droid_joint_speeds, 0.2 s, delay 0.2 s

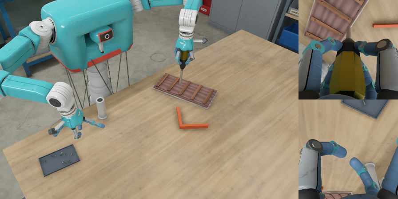R joints 65 75 -59 97 -84 82 69, 482 -363 122, 2 14 -99, -84 55 6, 12, tips 0 -13 111, 96 0 108, 0 13 111, -93 0 111. L joints 96 55 -77 91 -76 90 62, 500 196 220, 0 -2 -100, 100 10 0, 26, tips 0 21 120, 21 0 121, 0 -18 120, -19 0 120. Torso joints 375. Base. Camera 1157 -585 903, -55 48 -68, 66 75 0

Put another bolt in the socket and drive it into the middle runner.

[-0.14, -0.12, -0.19, -0.40, -0.23, -0.15, 0.94, 0.91, 0.000, 0.000, 0.000, 0.000, 0.000, 0.000, 0.000, 0.000, 0.000, 0.000, 0.000, 0.000, -0.07, -0.02, -0.03, 0.03, -0.06, -0.08, 0.02, 0.91, 0.000, 0.000, 0.000, 0.000, 0.000, 0.000, 0.000, 0.000, 0.000, 0.000, 0.000, 0.000, 0.006, 0.000, 0.000, 0.00]
